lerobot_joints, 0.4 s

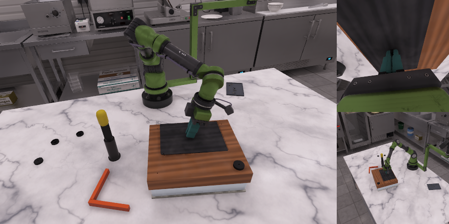R joints 25 45 58 90 159 -99 -5, 438 47 118, -6 -29 -96, 98 -18 -1, 7. Camera 941 -127 592, -80 16 -58, 23 97 -5
{"j1.pos": 24.6, "j2.pos": 45.3, "j3.pos": 58.4, "j4.pos": 90.2, "j5.pos": 159.1, "j6.pos": -98.6, "j7.pos": -4.9, "grip.pos": 7}

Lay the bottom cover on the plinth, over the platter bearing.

{"j1.pos": 24.2, "j2.pos": 45.4, "j3.pos": 58.3, "j4.pos": 90.4, "j5.pos": 158.8, "j6.pos": -98.1, "j7.pos": -4.5, "grip.pos": 0}
